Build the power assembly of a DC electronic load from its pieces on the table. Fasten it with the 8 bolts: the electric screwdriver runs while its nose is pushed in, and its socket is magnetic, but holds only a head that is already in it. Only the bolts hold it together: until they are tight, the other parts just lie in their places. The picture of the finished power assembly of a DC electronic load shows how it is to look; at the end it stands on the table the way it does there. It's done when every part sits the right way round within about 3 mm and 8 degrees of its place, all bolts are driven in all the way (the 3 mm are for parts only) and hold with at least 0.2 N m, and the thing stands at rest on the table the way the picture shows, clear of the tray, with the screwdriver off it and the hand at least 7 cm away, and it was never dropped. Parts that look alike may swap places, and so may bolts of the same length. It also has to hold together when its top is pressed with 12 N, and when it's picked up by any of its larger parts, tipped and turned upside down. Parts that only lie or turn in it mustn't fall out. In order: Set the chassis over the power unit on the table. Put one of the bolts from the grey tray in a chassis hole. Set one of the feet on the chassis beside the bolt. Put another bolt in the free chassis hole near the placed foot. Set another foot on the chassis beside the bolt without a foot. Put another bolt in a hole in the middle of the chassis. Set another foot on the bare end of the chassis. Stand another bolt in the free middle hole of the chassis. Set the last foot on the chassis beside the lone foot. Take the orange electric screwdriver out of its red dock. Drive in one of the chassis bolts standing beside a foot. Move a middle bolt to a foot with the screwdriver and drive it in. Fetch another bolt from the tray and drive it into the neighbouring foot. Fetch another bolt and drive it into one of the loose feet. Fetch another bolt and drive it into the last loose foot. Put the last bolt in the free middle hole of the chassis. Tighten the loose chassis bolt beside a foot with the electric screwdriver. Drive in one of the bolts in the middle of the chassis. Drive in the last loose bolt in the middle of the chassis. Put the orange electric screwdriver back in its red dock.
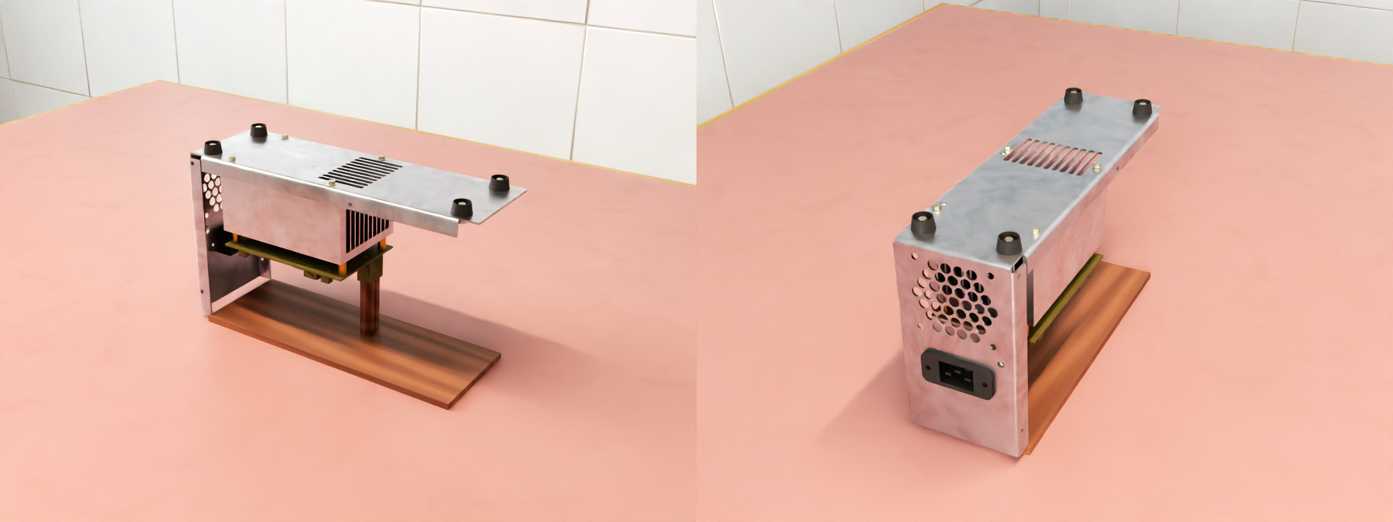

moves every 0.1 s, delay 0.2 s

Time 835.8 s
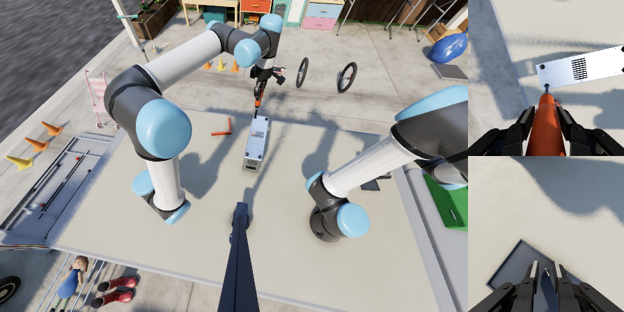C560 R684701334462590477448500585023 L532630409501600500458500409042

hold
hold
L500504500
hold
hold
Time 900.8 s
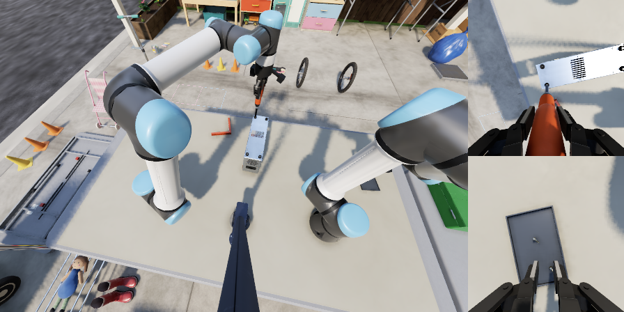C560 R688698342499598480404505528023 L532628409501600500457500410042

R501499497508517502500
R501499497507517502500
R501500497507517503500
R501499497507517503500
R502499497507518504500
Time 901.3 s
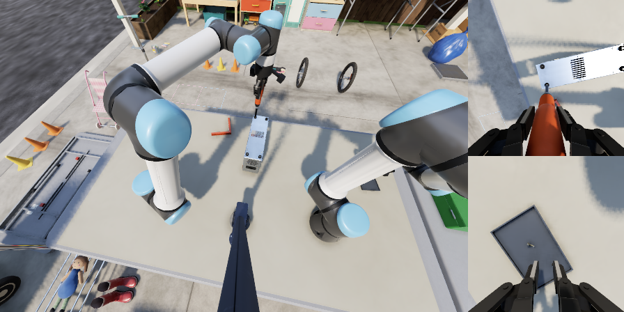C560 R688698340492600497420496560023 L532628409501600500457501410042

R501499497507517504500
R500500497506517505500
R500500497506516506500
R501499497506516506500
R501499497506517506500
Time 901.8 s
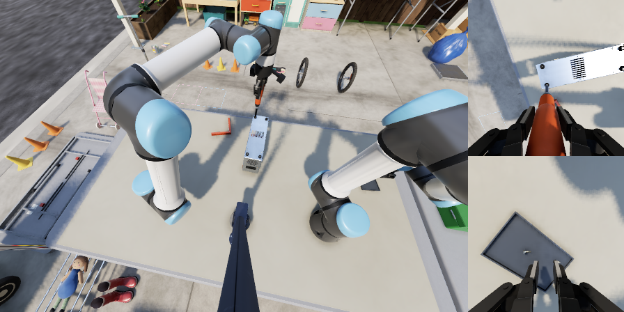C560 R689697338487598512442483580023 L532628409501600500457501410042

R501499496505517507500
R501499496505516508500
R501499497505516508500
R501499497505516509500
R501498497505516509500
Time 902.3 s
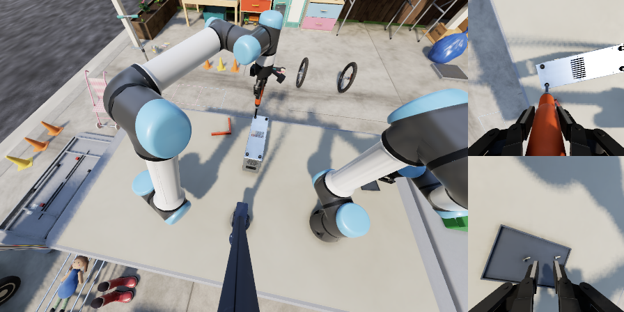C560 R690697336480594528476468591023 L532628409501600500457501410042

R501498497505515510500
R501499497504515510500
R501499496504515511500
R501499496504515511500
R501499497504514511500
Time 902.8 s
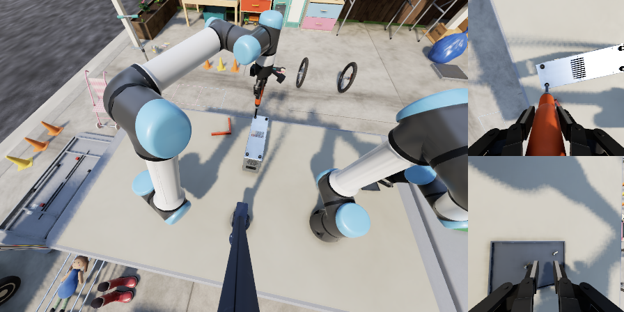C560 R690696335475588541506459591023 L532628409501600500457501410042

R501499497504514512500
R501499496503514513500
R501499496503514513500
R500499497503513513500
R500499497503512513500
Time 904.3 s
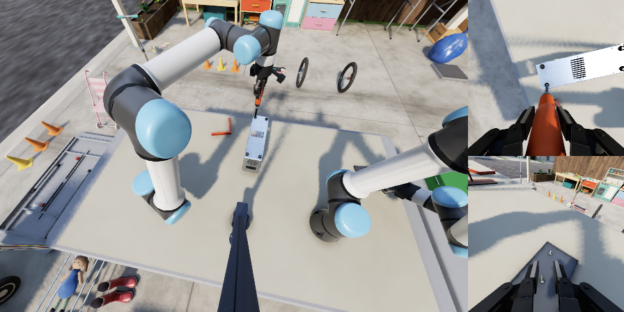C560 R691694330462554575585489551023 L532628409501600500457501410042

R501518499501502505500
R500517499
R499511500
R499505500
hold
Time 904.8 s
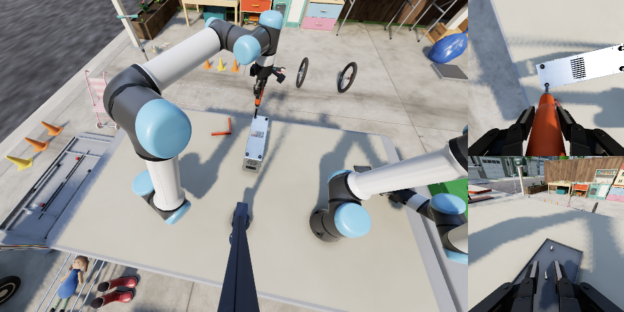C560 R691701329460547579589501545023 L532628409501600500457501410042

hold
hold
hold
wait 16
R501501500500500500489
R501503500500498500500
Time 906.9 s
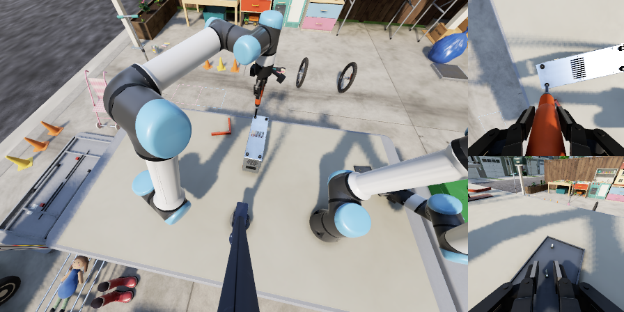C560 R691702329460547579589500545023 L532628409501600500457501410042

R501504500500496500500
R502505501500496500500
R501505501500497500500
R500504500
R500503500
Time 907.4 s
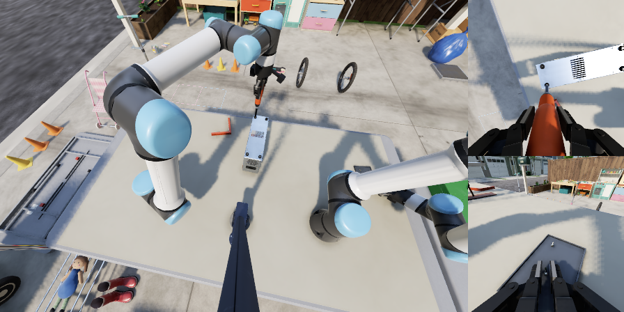C560 R692703329457547577587500549012 L532628409501600500457501410042

R500503500
R500503500
R500503500
R500500500
hold
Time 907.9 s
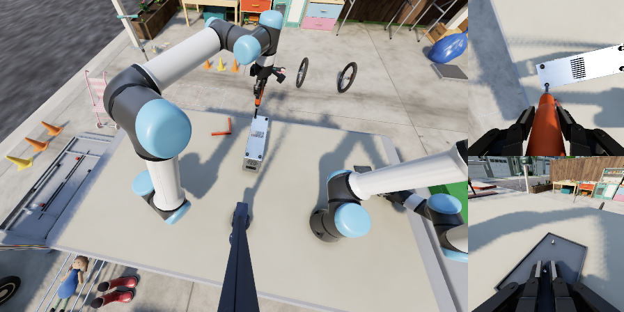C560 R692705329456547577587500550012 L532628409501600500457501410042

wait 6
R500501500
hold
hold
hold
hold
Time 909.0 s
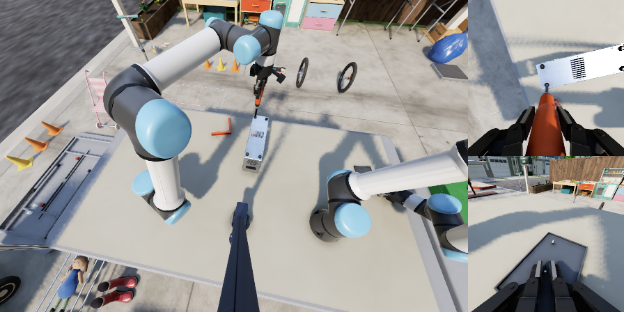C560 R692705329456547577587500550012 L532628409501600500457501410042

hold
hold
hold
hold
hold
hold
hold
hold
hold
hold
hold
R500501500500500500494
R500501500500500500494
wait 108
R500500500
R499494500
R498487501
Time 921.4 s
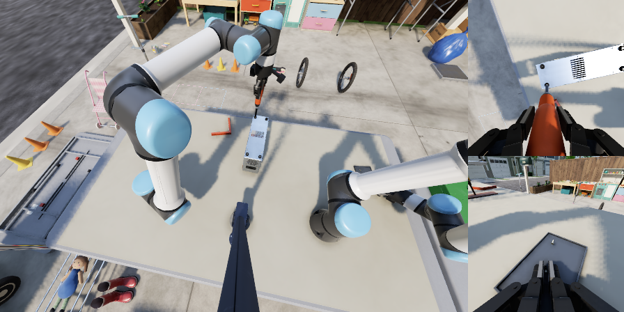C560 R692705329456547577587500550007 L532628409501600500457501410042

R495479502499500499500
R489474506498499498500
R479475514497498496500
R469478521496498494500
R463479524496498492500
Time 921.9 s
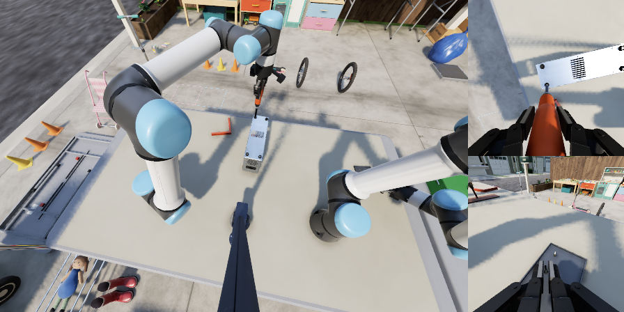C560 R688695331457550575586499550007 L532628409501600500457500410042

R461478524495498492500
R461477524495498492500
R460476524495498492500
R461477524495497493500
R461476524495497493500
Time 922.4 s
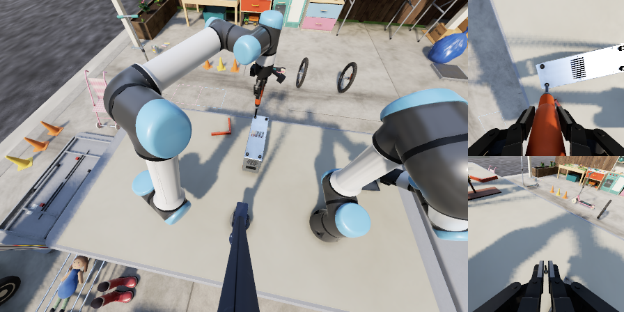C560 R668683343462562569584491554007 L532628409501600500457500410042

R462476524495497493500
R462476524495497493500
R461476525495497493500
R460477524495497493500
R458478523495497493500
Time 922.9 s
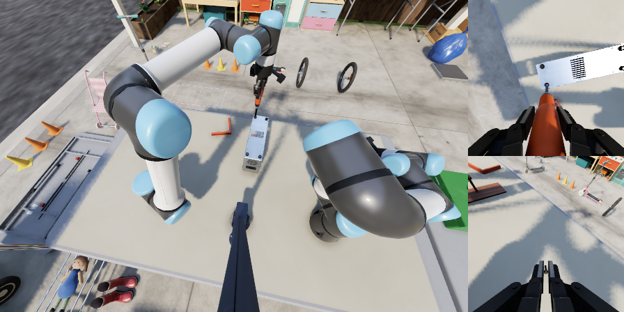C560 R647671356469574559579486559007 L532628409501600500457500410042

R457480522495497492500
R455481521495496492500
R454482520494496492500
R451484517493496492500
R450486514493496492500
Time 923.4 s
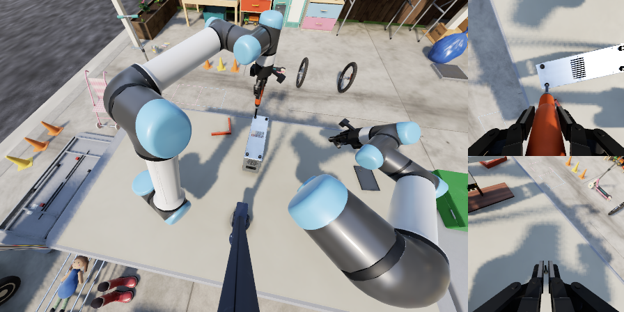C560 R621659369478585547572481567007 L532628409501600500457500410042

R449489513493495492500
R450493511493495492500
R449495508493495492500
R448496506492495492500
R448498505492495492500
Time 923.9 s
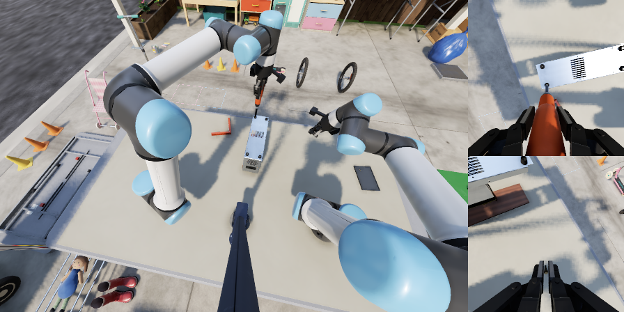C560 R593653375489594533563480575007 L532628409501600500457501410042

R448499504492495493500
R448500503491495493500
R449500502491494493500
R448501502491494493500
R449501502491495494500
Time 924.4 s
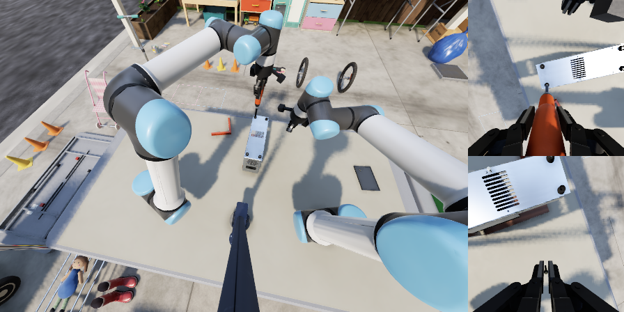C560 R568653377501598519554484583007 L532628409501600500457501410042

R453501501492495495500
R460502500493496496500
R473510501495497497500
R485517502497498499500
R495517501
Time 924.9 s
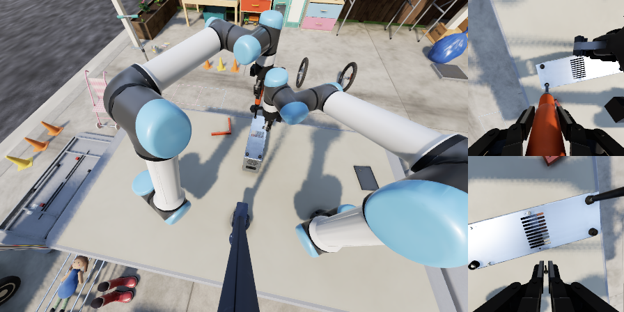C560 R542655378512599505544490589007 L532628409501600500457501410042

R499513499499500501500
R501507499
hold
hold
hold
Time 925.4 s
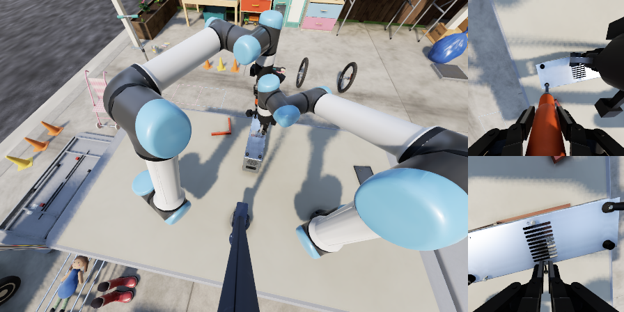C560 R541660377512599503543492590007 L532628409501600500457501410042

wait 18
R500502500
R499504500
R499505500
R500504500
R500504500
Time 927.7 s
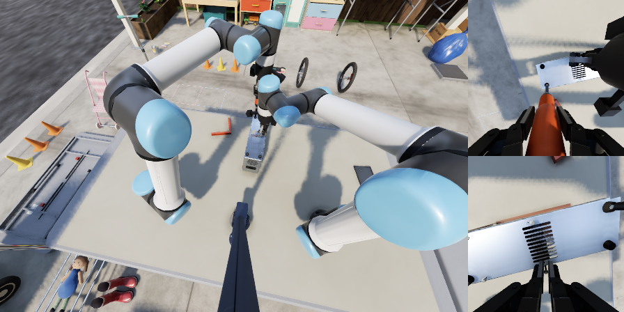C560 R541661378512599503543492590007 L532628409501600500457501410042

R499503500
R499503499
R499503499
R500502500
R500501500
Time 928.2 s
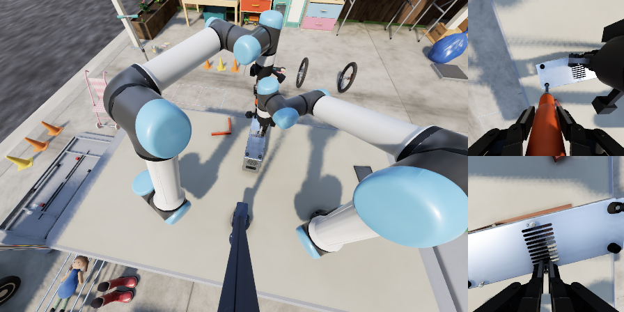C560 R540663377512599503543492590007 L532628409501600500457501410042

hold
hold
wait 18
R500500500500500500508
hold
hold
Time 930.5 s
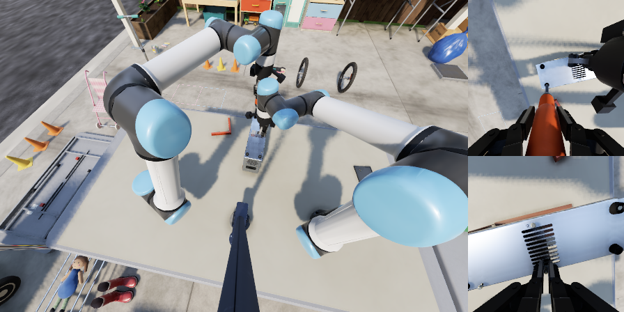C560 R540664377512599503543492590012 L532628409501600500457501410042

hold
hold
hold
hold
hold
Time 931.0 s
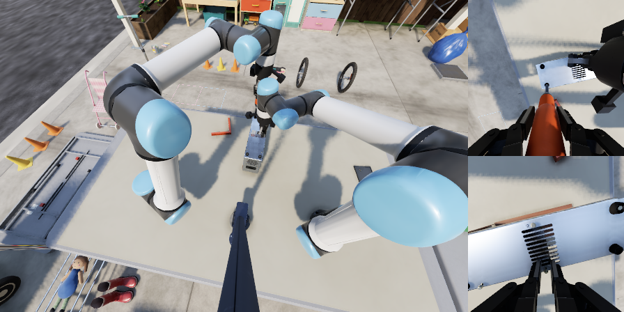C560 R540664377512599503543492590015 L532628409501600500457501410042

hold
hold
hold
hold
hold
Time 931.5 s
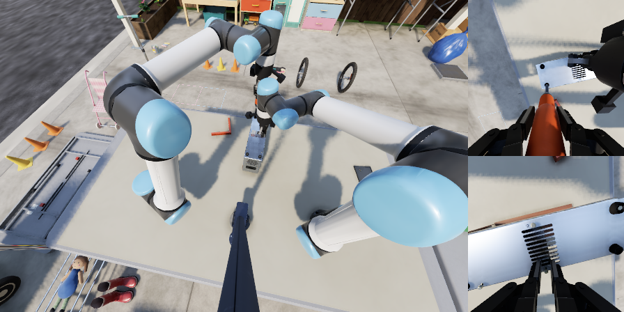C560 R540664377512599503543492590015 L532628409501600500457501410042

hold
hold
hold
hold
hold
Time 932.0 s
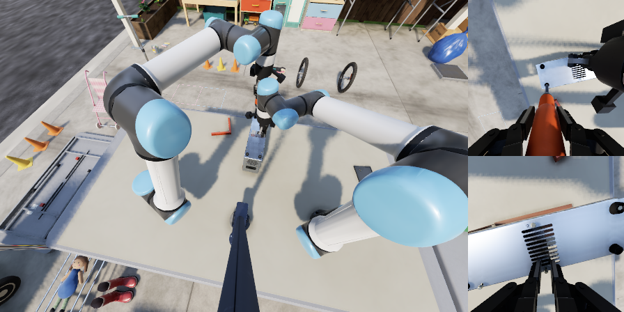C560 R540664377512599503543492590015 L532628409501600500457501410042

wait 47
R500499500
R500493500
R501487500501500500508
R508483501502501500500
R518483501503503501500 L500499499
R531489501506505503500 L502498494
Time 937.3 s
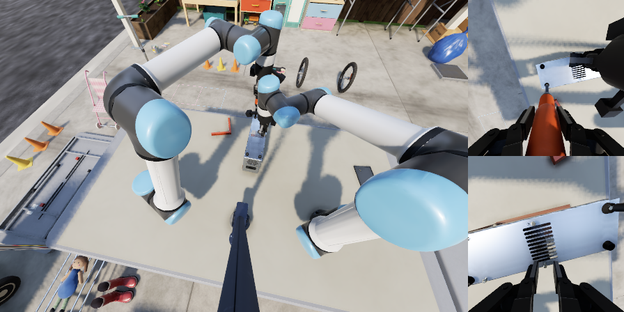C560 R541660378512599504543491590023 L532628409501600500457501410042

R543496501509507504500 L505496487
R550500502511508505500 L507494479
R551501504511508505500 L509493472
R552501505511508505500 L511492465500499500500
R553500506511508505500 L513491459
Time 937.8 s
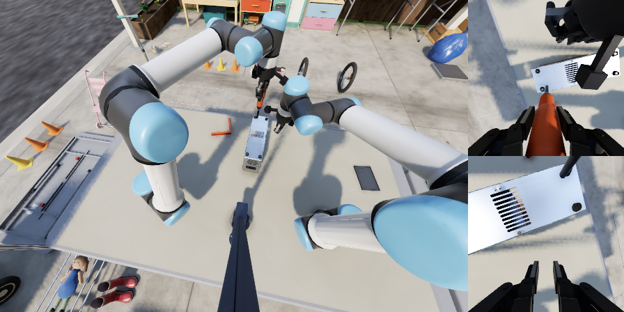C560 R561656379505598518554482582023 L534627403501600500457501410042

R552500504511508506500 L513490457
R553501502511508506500 L512493458
R553503499511507506500 L510500468499499500500
R554505496511507507500 L508509479
R552507494510508507500 L504514491
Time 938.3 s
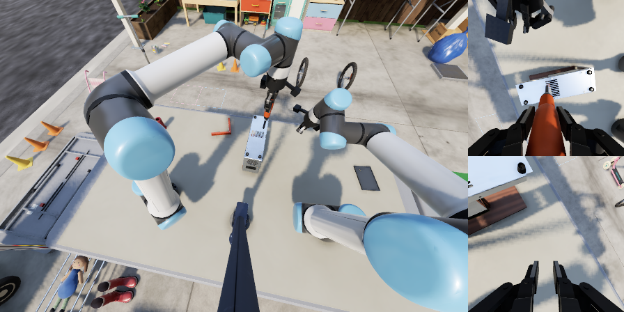C560 R593657381497592538569474567023 L542623380501600501458501409042

R552509492510508507500 L501512496
R551511489509507507500 L499507500
R549512487509506507500
R547514486509506508500
R546516485508506508500
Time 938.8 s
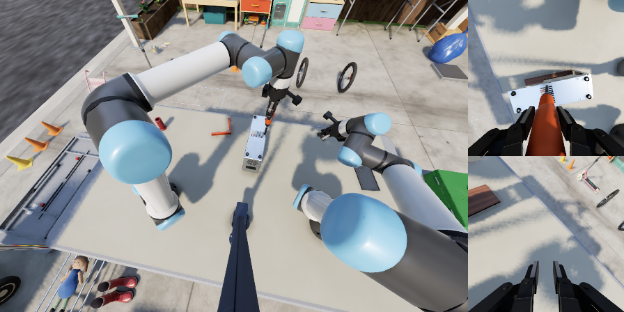C560 R621662376490583555581475553023 L542629377501600500458500409042

R546518483508506508500
R545521480507506508500
R544522478507505508500
R544522477507505508500
R543522478507505507500
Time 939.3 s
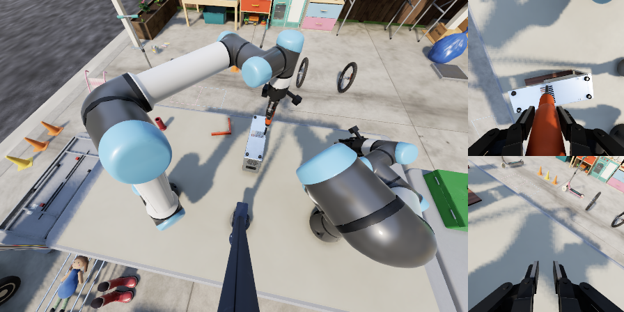C560 R643671367485573567589480542023 L542629377501600500458500409042

R543522478507504508500
R543521478506504508500
R542521477506504508500
R541522477506503508500
R540522478506503508500
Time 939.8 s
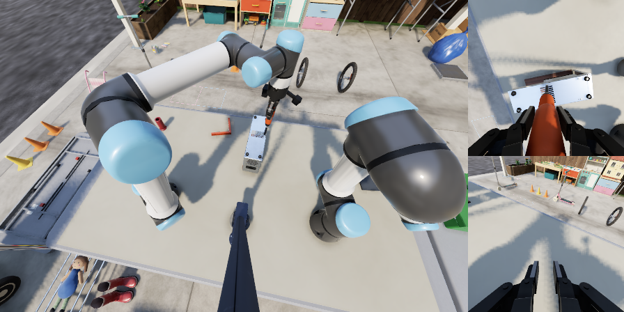C560 R666682356480560578594489532023 L542629377501600500458500409042

R535520481505503507500
R530519483504503507500
R520521489503502504500
R511523494501501502500
R504520497
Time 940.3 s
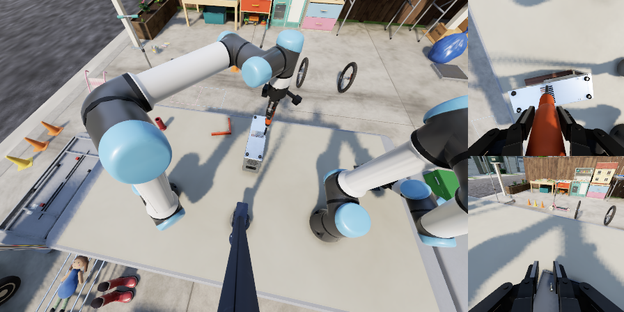C560 R686695345476547585596500527023 L542629377501600500458500409042

R502515499
R500508500
R500503500
hold
hold
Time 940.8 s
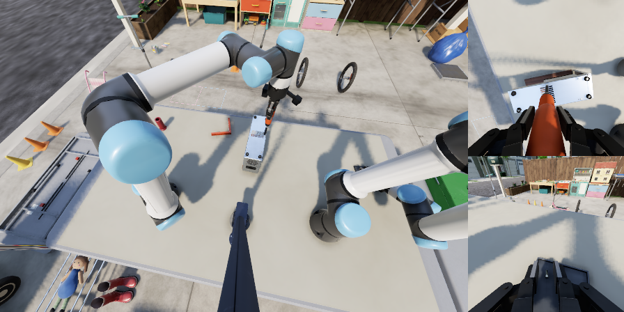C560 R687702344476547585596501527023 L542629377501600500458500409042

hold
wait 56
L501500499
L502501499
L503503500
L502503500
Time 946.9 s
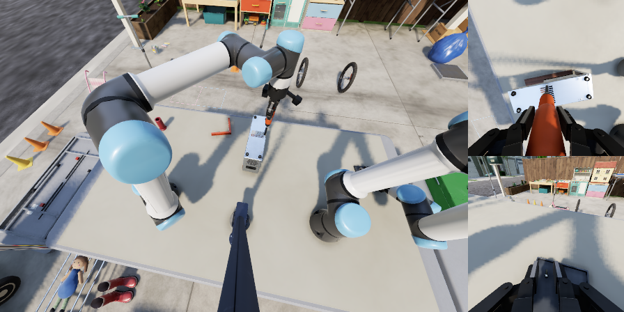C560 R687702344476548585596501526023 L543629377501600500458500409042

L501502500
L501501500
L500501500
L500499500
hold
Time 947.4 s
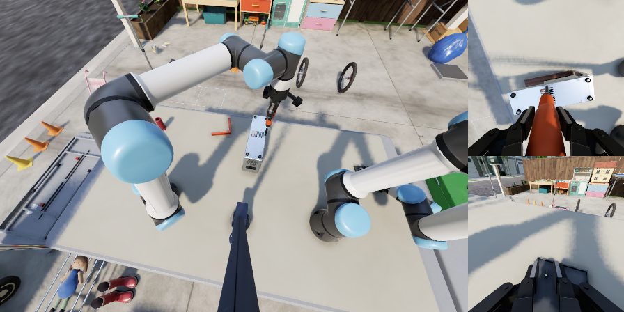C560 R687702344476548585596501526023 L544630377501600500458500409042

hold
hold
hold
hold
hold
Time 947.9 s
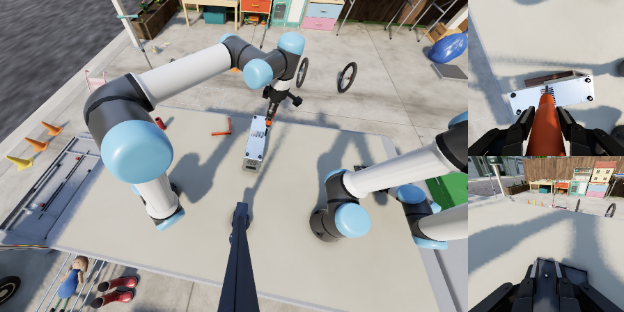C560 R687702344476548585596501526023 L544630377501600500458500409042

hold
hold
hold
hold
hold
hold
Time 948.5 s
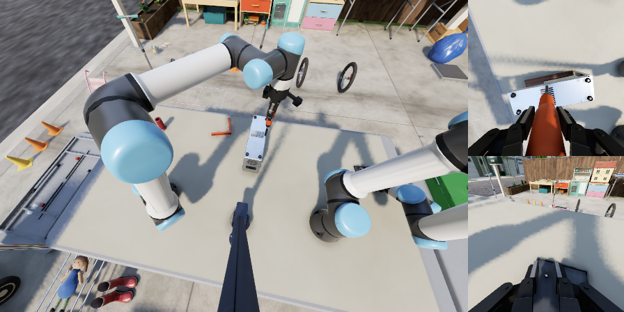C560 R687702344476548585596501526023 L544630377501600500458500409042

hold
hold
hold
hold
hold
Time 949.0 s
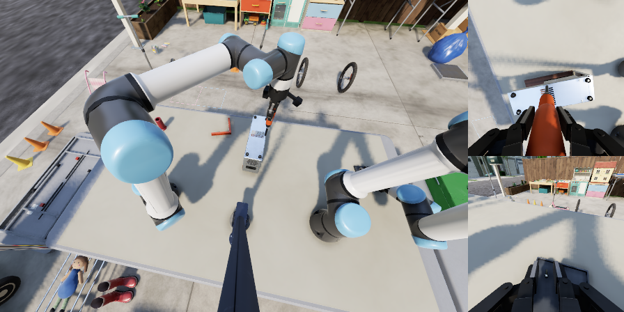C560 R687702344476548585596501526023 L544630377501600500458500409042

hold
hold
hold
hold
hold
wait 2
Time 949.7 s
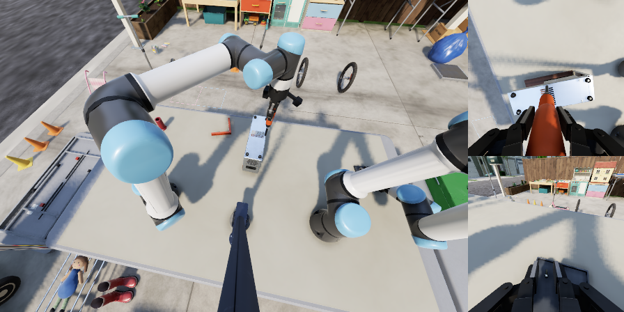C560 R687702344476548585596501526023 L544630377501600500458500409042

hold
hold
hold
hold
hold
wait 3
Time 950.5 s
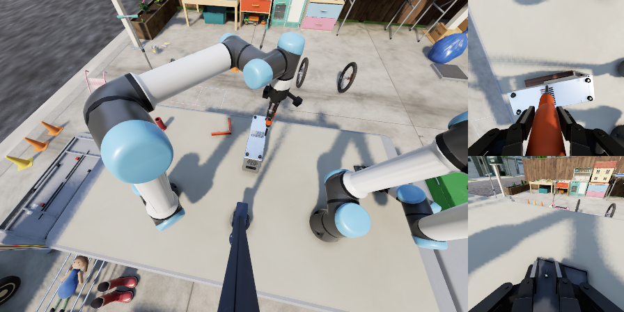C560 R687702344476548585596501526023 L544630377501600500458500409042

hold
hold
hold
hold
hold
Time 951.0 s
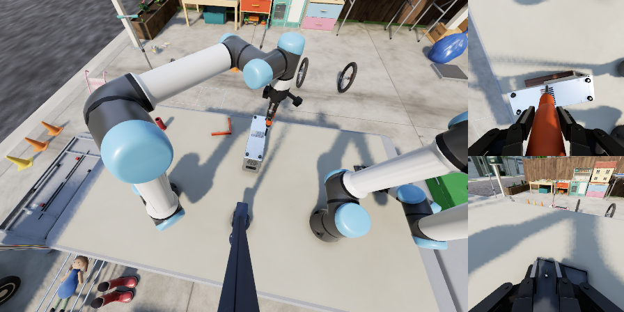C560 R687702344476548585596501526023 L544630377501600500458500409042

hold
hold
hold
hold
hold
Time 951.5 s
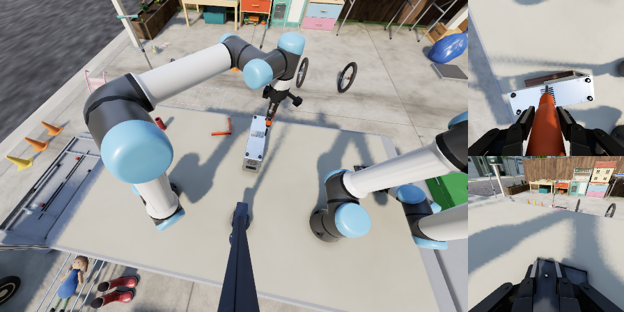C560 R687702344476548585596501526023 L544630377501600500458500409042

hold
hold
hold
hold
hold
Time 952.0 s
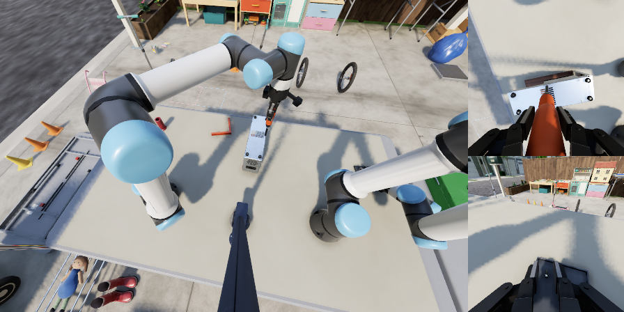C560 R687702344476548585596501526023 L544630377501600500458500409042

hold
hold
hold
hold
hold
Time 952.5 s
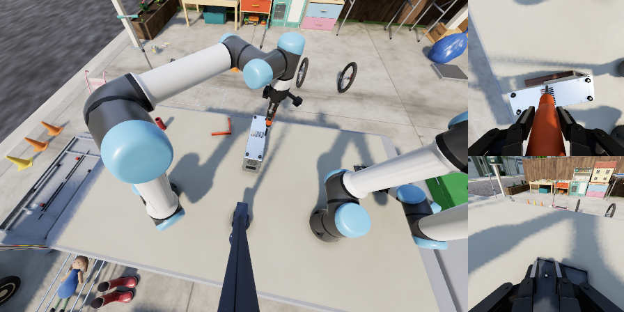C560 R687702344476548585596501526023 L544630377501600500458500409042

hold
hold
hold
hold
hold
